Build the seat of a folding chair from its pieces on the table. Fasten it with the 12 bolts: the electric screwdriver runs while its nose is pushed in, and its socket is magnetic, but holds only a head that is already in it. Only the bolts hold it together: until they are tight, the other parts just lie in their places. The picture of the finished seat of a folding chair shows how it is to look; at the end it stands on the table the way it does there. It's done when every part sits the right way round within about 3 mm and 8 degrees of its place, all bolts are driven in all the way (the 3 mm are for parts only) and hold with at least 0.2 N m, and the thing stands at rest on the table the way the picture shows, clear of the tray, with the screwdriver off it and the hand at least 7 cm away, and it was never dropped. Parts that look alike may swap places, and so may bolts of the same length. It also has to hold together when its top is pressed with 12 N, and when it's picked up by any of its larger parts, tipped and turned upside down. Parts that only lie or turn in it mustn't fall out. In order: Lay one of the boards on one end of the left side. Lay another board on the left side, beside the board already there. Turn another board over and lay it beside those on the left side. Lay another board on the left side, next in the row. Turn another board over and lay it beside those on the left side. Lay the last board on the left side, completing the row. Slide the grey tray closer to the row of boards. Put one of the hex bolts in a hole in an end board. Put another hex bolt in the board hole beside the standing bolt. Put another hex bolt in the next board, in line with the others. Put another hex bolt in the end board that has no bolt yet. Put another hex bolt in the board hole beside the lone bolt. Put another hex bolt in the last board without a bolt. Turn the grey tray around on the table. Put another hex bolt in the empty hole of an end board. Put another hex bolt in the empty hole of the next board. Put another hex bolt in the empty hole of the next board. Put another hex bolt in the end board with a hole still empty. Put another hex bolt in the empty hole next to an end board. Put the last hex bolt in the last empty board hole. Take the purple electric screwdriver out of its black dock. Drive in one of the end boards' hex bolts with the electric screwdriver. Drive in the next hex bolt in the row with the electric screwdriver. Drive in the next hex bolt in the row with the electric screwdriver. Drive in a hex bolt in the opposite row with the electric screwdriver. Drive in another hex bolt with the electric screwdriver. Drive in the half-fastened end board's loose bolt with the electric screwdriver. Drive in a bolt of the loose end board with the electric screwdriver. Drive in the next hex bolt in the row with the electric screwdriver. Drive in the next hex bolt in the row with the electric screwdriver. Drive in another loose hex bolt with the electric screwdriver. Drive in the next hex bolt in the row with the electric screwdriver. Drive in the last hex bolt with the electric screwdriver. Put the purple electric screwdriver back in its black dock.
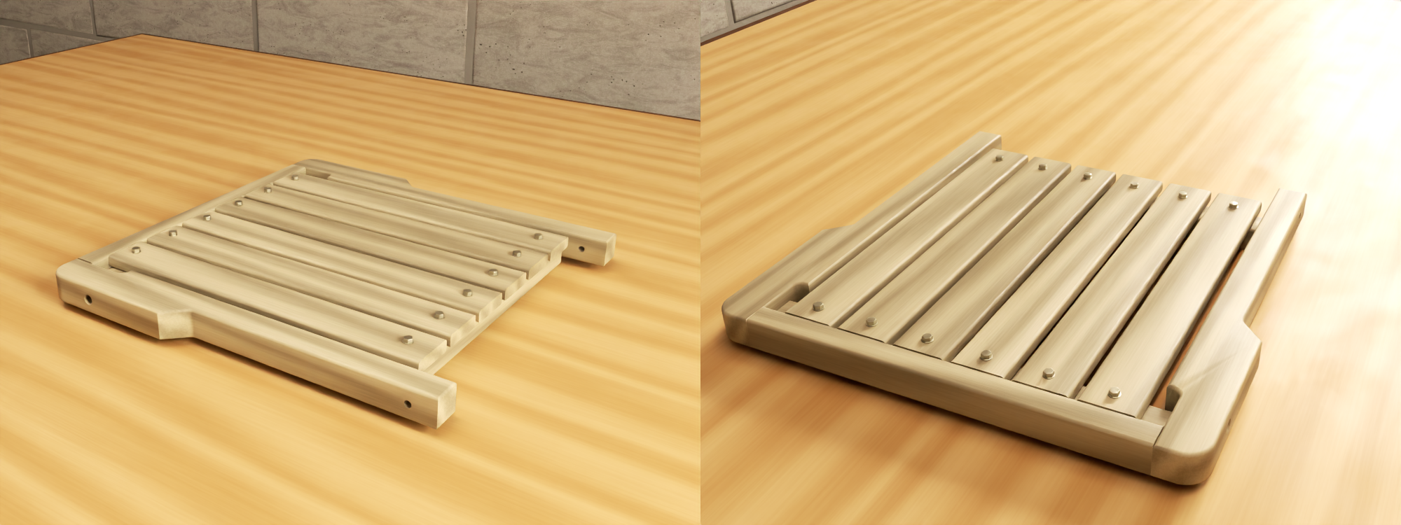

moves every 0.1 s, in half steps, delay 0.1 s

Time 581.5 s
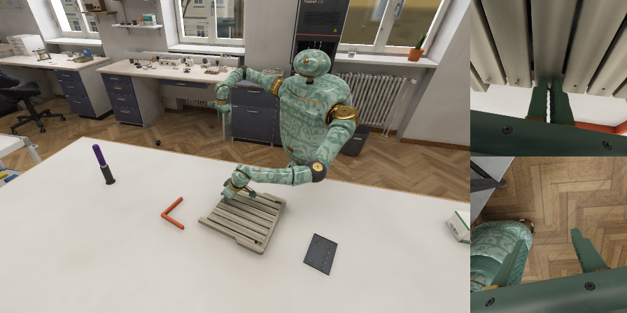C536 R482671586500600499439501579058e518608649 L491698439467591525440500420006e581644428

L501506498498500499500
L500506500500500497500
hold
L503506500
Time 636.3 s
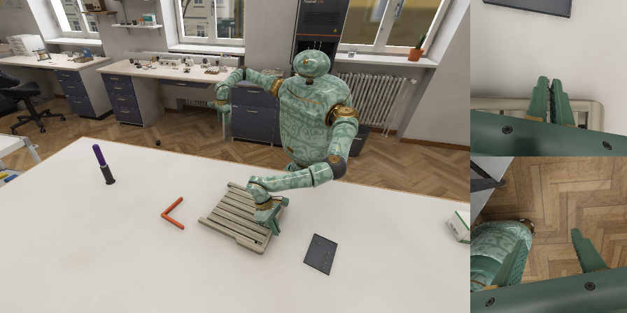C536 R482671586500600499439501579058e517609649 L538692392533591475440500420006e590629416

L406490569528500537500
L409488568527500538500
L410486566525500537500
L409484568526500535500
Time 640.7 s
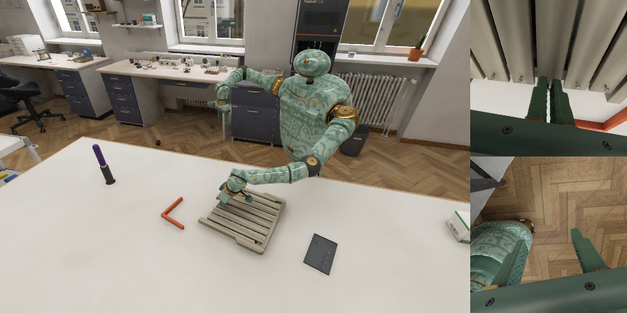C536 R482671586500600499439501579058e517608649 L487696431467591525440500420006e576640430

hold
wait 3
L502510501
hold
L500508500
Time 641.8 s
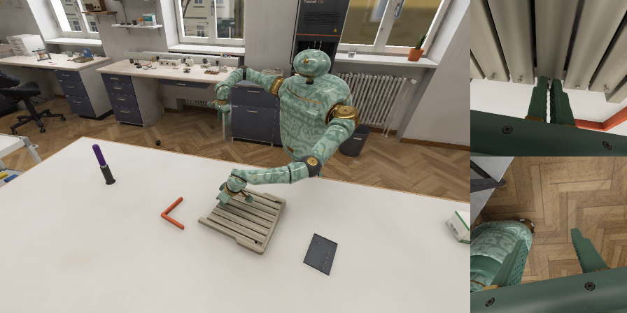C536 R482671586500600499439501579058e517608649 L486696431466591525440500420006e576640430

L501506498
L498506499
L499506502
hold
hold
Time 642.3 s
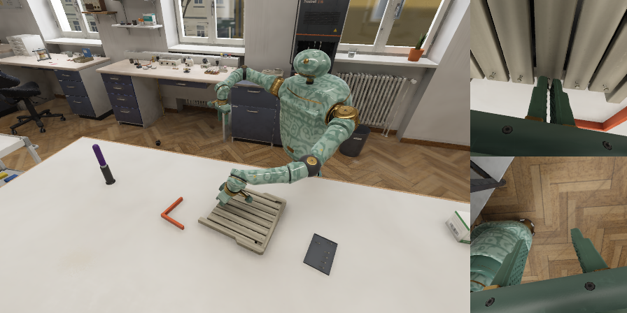C536 R482671586500600499439501579058e517608649 L486696431467591525440500420006e576640430

L502506504500500500500
L503506507
L504506505
L505506503
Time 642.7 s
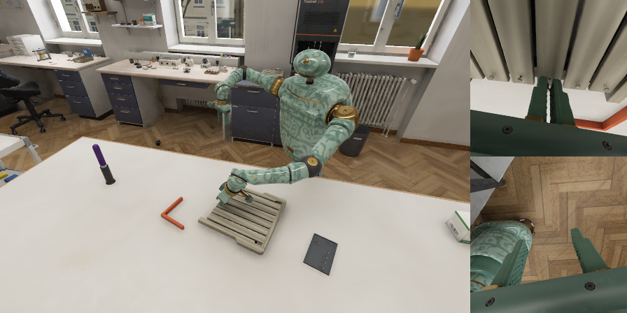C536 R482671586500600499439501579058e518608649 L486696431466591525440500420006e576640430

L506506502
L506506499
L506508495
hold
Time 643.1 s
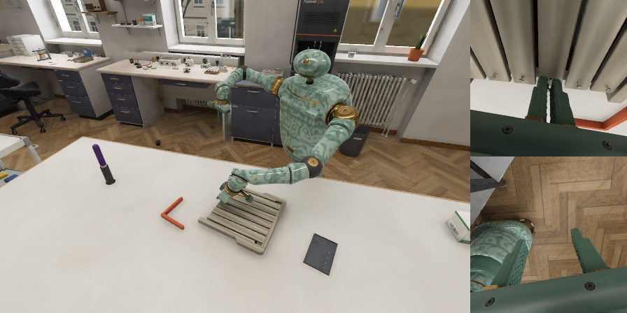C536 R482671586500600499439501579058e518608649 L487696431466590525440500420006e577640429

L505506493
L502506494
L500508493
L498508496
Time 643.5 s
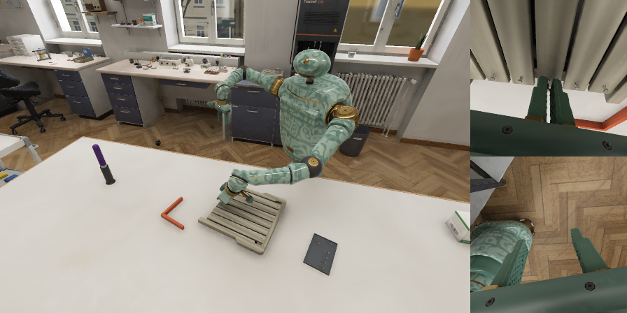C536 R482671586500600499439501579058e518608649 L487696430466591526440500420006e576640430

L498506499
L497506500
L496506502
L495506504
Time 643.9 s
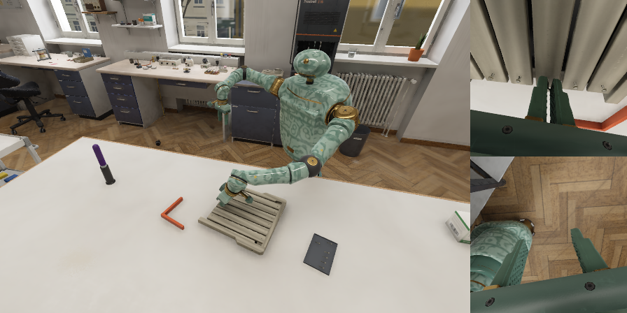C536 R482671586500600499439501579058e517608649 L486696430466591525440500420006e575640430

L497506505
L498506506
L500506507
L501506508
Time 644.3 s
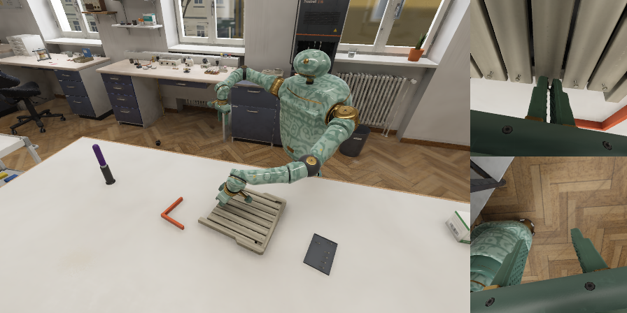C536 R482671586500600499439501579058e517608649 L486696431466591525440500420006e575640431

L504506508
L505506503
L506506502
L506506502
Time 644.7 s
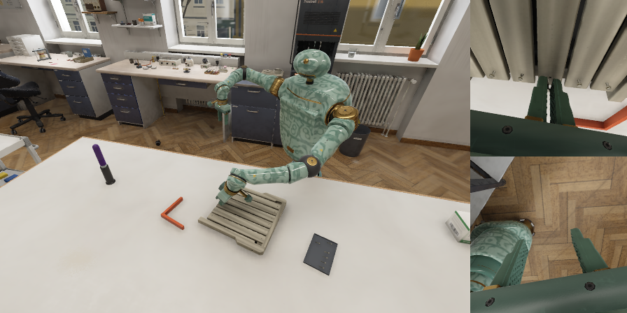C536 R482671586500600499439501579058e518608649 L486696432466591525440500420006e576640430

L507508500
L508508499
L509506497
hold
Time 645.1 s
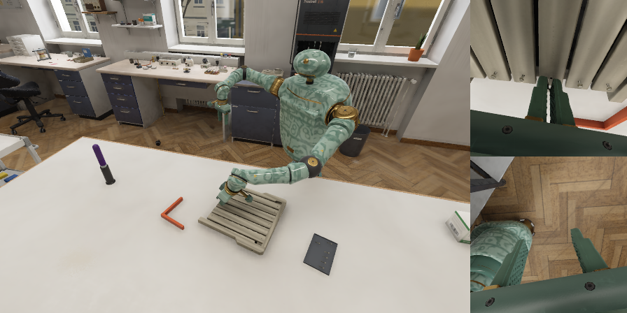C536 R482671587500600499439501579058e518608649 L487696432466590525440500420006e577640429

L504508498
L504508498
L505508496
L505506493
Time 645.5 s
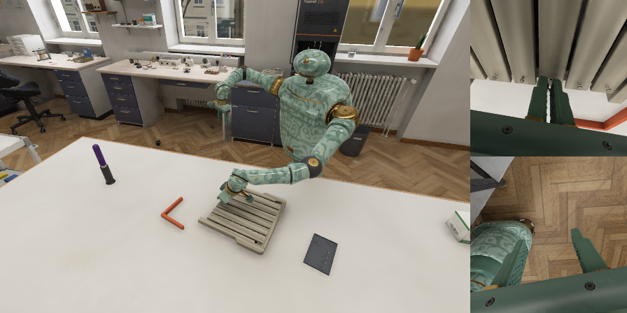C536 R482671587500600499439501579058e518608649 L487696431466590526440500420006e577640429

hold
L501508496
L501508496
L500506497
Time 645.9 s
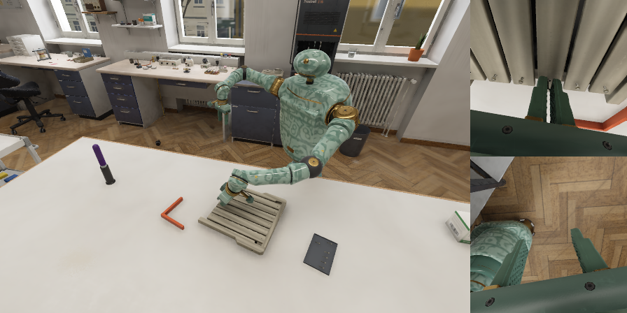C536 R482671586500600499439501579058e518608649 L487696431466591526440500420006e577640429

L498506496
L498506496
L497506498
L497506498
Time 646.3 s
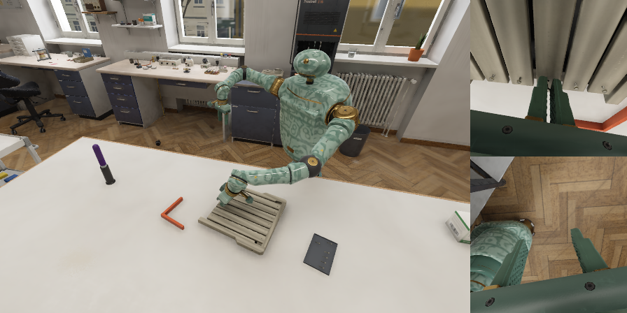C536 R482671586500600499439501579058e517608649 L487696430467591526440500420006e576640430

L500506500
hold
hold
hold
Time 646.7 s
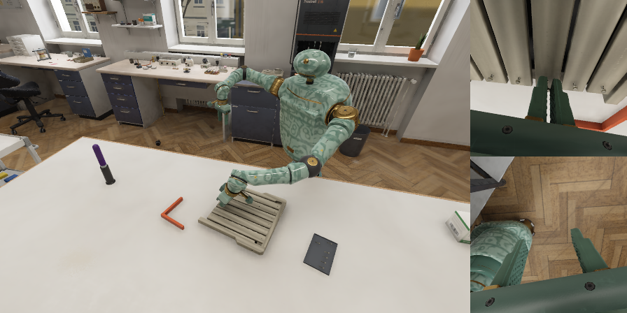C536 R482671586500600499439501579058e517608649 L487696430466591525440500420006e576640430

L502506501
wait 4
L500506503
L498506503
L495506507
hold
L493506507
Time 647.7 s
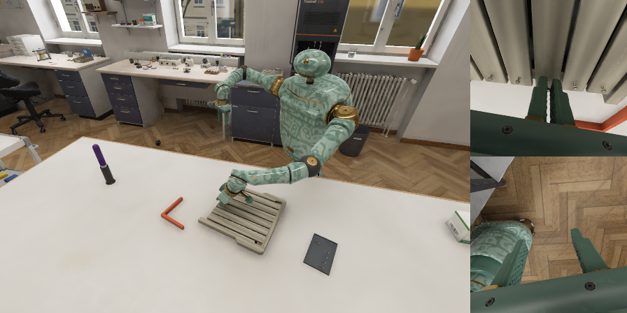C536 R482671586500600499439501579058e517608649 L487696430467591525440500420006e575640430

L493506510
hold
L500504503500502500500
L506504499
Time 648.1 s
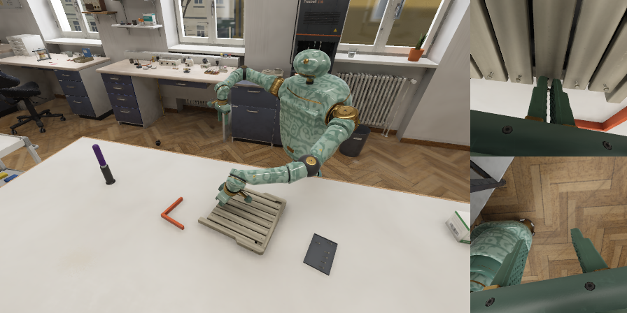C536 R482671586500600499439501579058e518608649 L486696431467591525439500420006e575640431

L504506498500500500500
L503506500
L503508500
hold
L503508500500498497500
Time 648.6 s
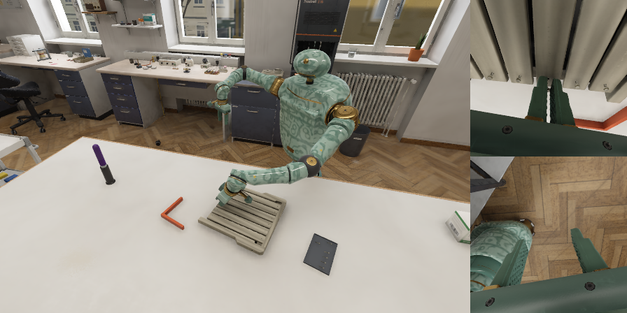C536 R482671586500600499439501579058e518608649 L486696431466590526440500420006e575640431

L503506500
hold
L503508500498500499500
L504506501
L505506503
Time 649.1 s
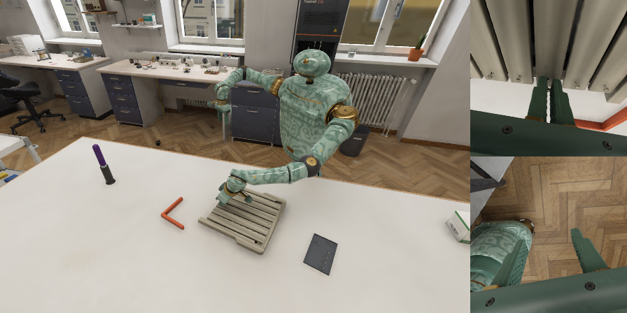C536 R482671586500600499439501579058e518608649 L486696431466591525440500420006e576640430

hold
L505508503
L508508503
L509506504
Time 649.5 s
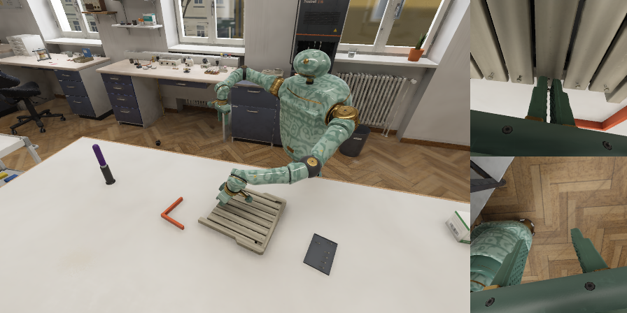C536 R482671586500600499439501579058e517608649 L486696431465591525440499420006e576640430

hold
L505506496
L505506493
L506506492
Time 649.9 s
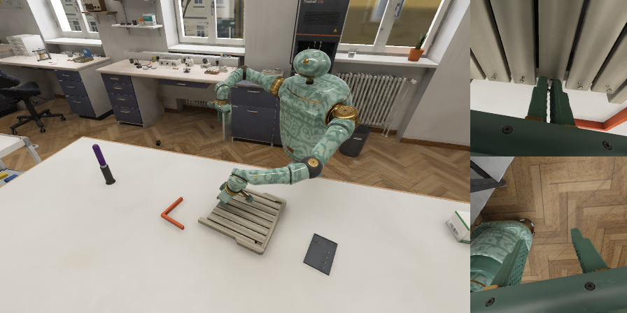C536 R482671587500600499439501579058e518608649 L487696432466590525440500420006e577641430

L503508492
L501506491
L502506494498502499500
L501506496498504499500
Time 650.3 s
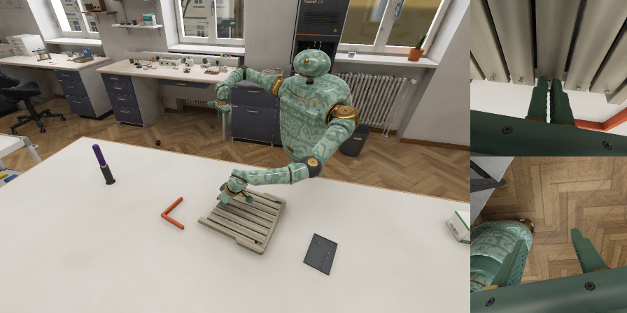C536 R482671587500600499439501579058e518608649 L487696431466591525440500420006e576640430

L501506498498500499500
L501506498498494499500
L501506498498492499500
L501506498500498497500
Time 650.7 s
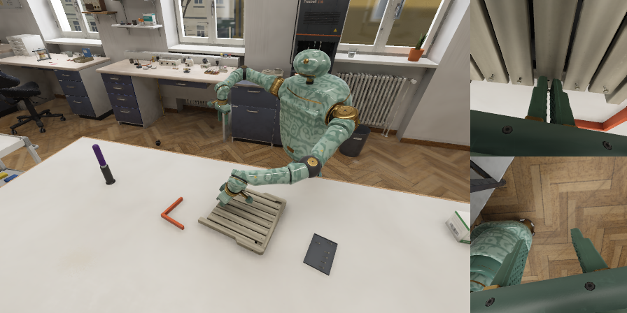C536 R482671586500600499439501579058e517608649 L487696431466591525441500419006e577640430

L500506500500506497500
L499506502498506499500
L500506503
L500506503500496500500
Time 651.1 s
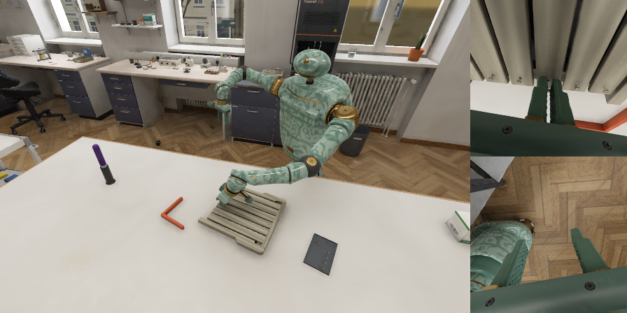C536 R482671586500600499439501579058e517608649 L486696431467591525439500421006e576640430

L500506503500492500500
L500506503500496500500
L502506504501504498500
L502506504501508498500
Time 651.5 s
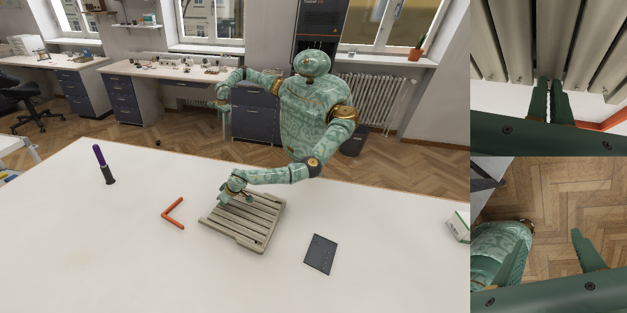C536 R482671586500600499439501579058e518608649 L486696431466591524441499419006e576640430

hold
L500506503500498500500
L502506501500492500500
L503506500
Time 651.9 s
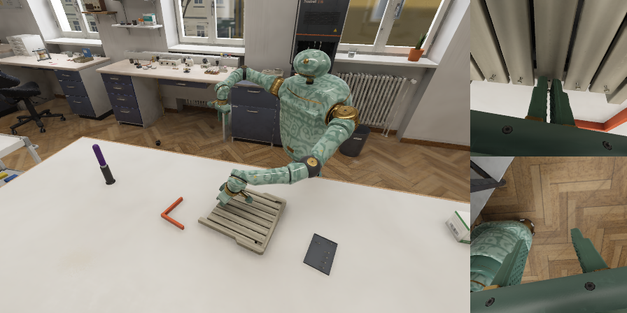C536 R482671586500600499439501579058e518608649 L487696431465591524441499419006e577641430

L501506498500502497500
L500506500500508497500
L501506498
L500506497500500500500
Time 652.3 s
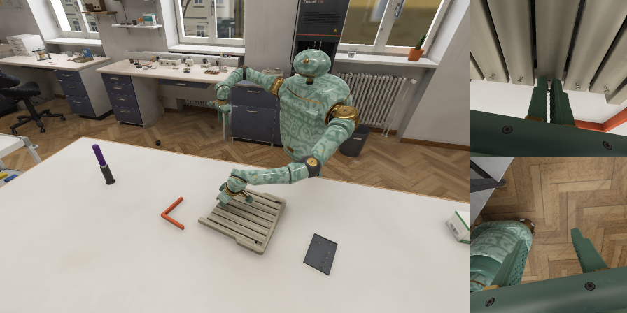C536 R482671586500600499439501579058e518608649 L486696431467591526439500421006e576640431

L500506497498494499500
L500506500498494499500
L501506498
hold
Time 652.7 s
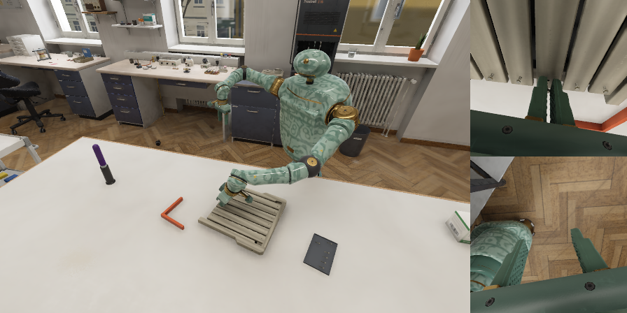C536 R482671586500600499439501579058e518608649 L486696431466591525441500419006e576640430

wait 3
L502506501498502499500
L502506501498506499500
L502506501500506500500
L502506504500500500500
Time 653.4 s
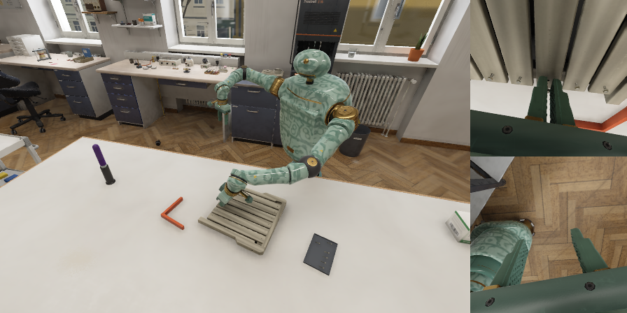C536 R482671586500600499439501579058e517608649 L486696431466591526439500421006e576640431

L504506505498494499500
L505506503
L505506503501500498500
L503506502501506498500
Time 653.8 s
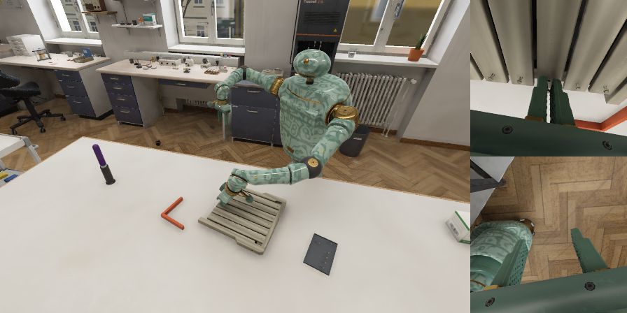C536 R482671586500600499439501579058e518608649 L487696431465591524441499419006e577641430

L504506501501508498500
L504506498500502497500
L503506495500496497500
L503506495498492499500
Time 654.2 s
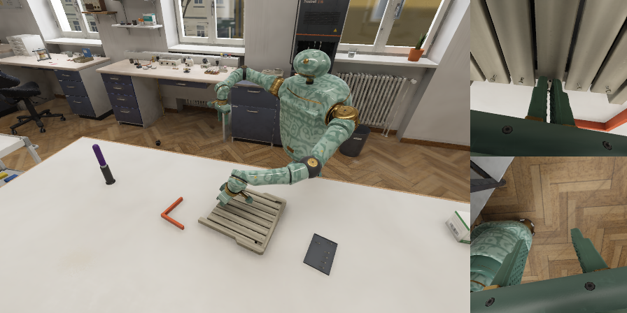C536 R482671587500600499439501579058e518608649 L487696431466591526440500420006e576641430

L503506492498496499500
L501506491498504499500
L500506493498508499500
L500506493
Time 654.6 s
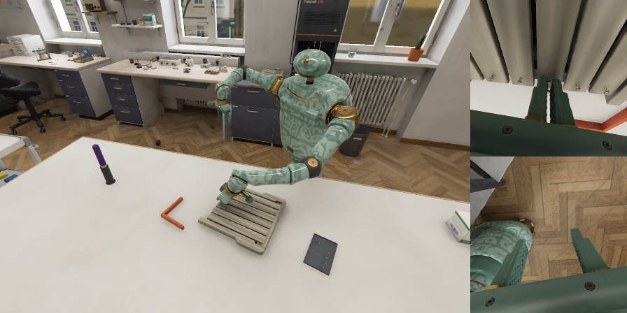C536 R482671587500600499439501579058e518608649 L486697431466590526439500421006e576641431

L502506497498498499500
hold
hold
L503506500
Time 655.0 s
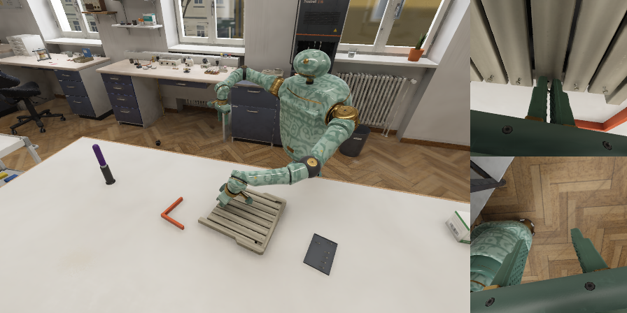C536 R482671586500600499439501579058e518608649 L486697431466590526439500420006e576641430

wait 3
L503506500500498497500
hold
L503506500498498499500
L500506500498496499500
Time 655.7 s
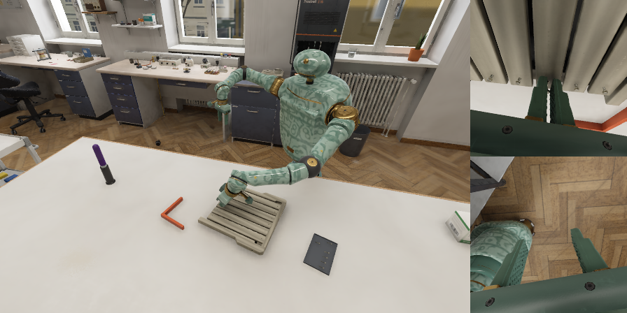C536 R482671586500600499439501579058e517608649 L486697431466591525440500420006e576641430

L499506502
L498506503500502497500
L499506504500506500500
L498506506500506500500
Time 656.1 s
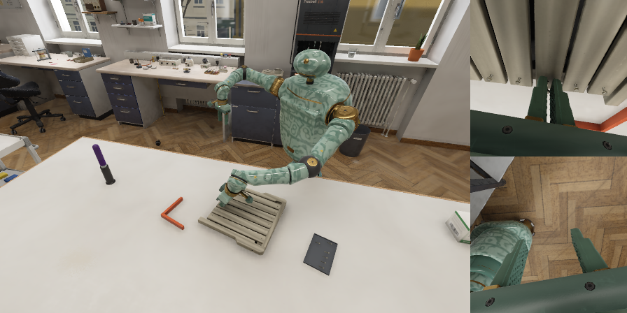C536 R482671586500600499439501579058e517608649 L486697431467591525440500420006e576641431

L497506508500500500500
L499506509500494500500
L503504507500494500500
L503504507501500498500
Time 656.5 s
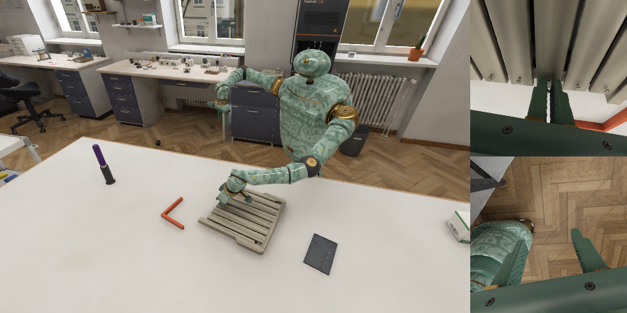C536 R482671586500600499439501579058e518608649 L486697431465591524442499419006e576641430

L505506503501508498500
L506506502
L506506499500500497500
L507506497500494497500
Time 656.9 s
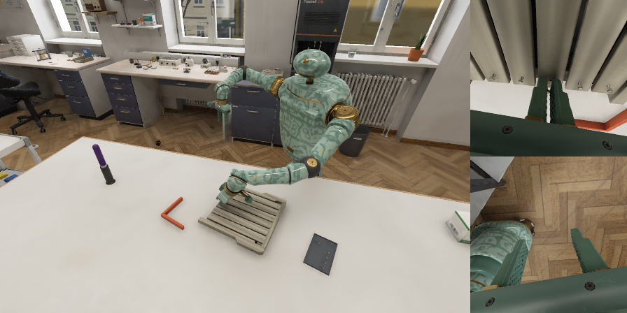C536 R482671586500600499439501579058e518608649 L486697432466590526439500421006e576641430

L509506494498494499500
L509506494498500499500
L507506493500506497500
L505506493500506497500
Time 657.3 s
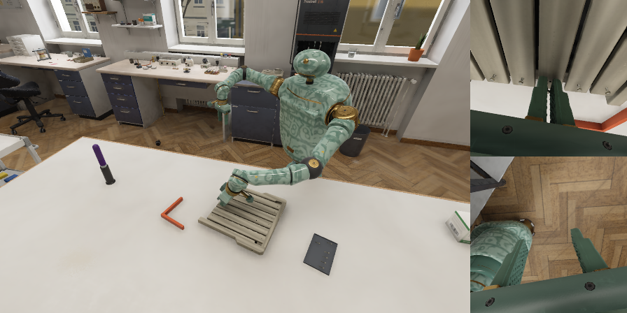C536 R482671586500600499439501579058e518608649 L487697431465590525441500420006e577641430

hold
hold
hold
L503506495
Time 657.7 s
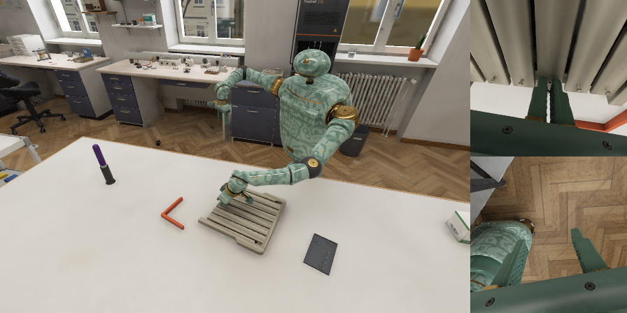C536 R482671586500600499439501579058e518608649 L487697431466590526439500421006e577641430

hold
Le473600595
hold
hold
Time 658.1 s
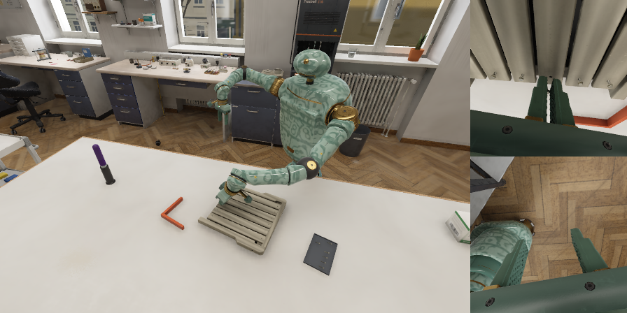C536 R482671586500600499439501579058e518608649 L485695432466590526437499422006e574649437

hold
hold
hold
hold
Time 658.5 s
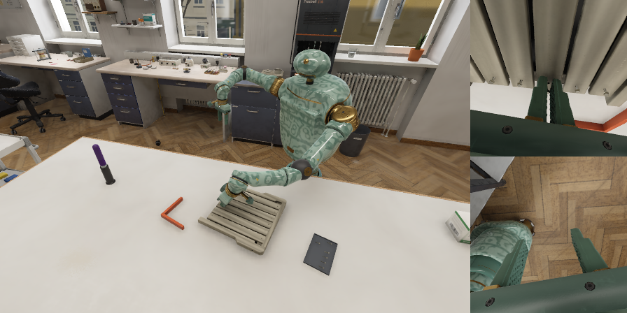C536 R482671586500600499439501579058e518608649 L487697431466591526439500421006e573654442

hold
hold
hold
hold
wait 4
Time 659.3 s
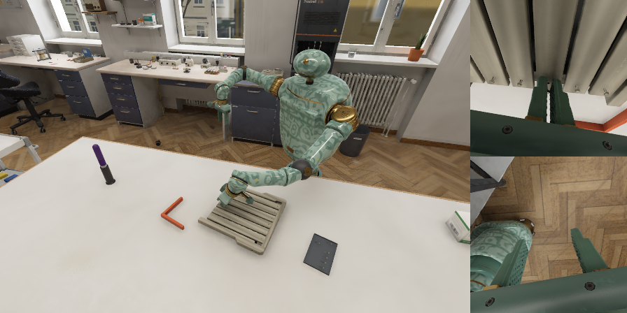C536 R482671586500600499439501579058e517608649 L487697431466591526439500421006e573654442

hold
hold
hold
hold
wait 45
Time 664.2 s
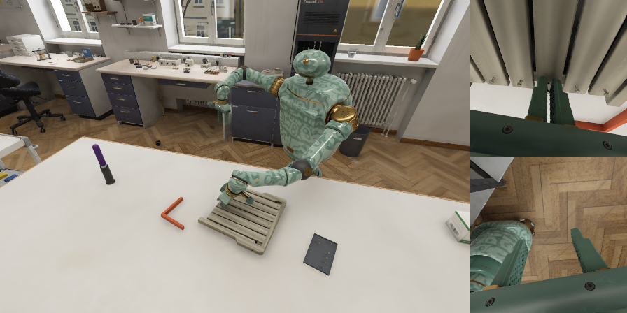C536 R482671586500600499439501579058e518608649 L487697430466591526439500421006e573654442

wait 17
L503502500
L502496501498498499500
L503486500
L504474498498498499500
L516468491496498495500
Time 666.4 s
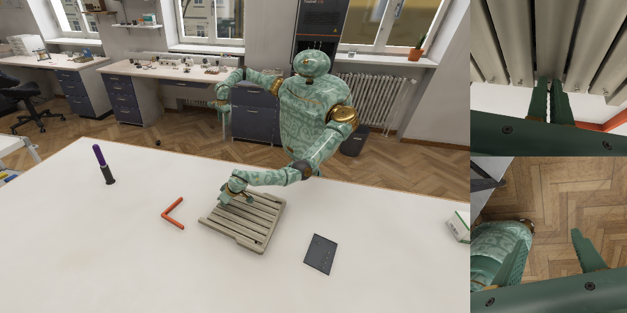C536 R482671586500600499439501579058e517608649 L488695430467591525440500420006e574654441

L531470483494498488500
L549476468488500482500
L565484455484500474500
L580494444480498469500
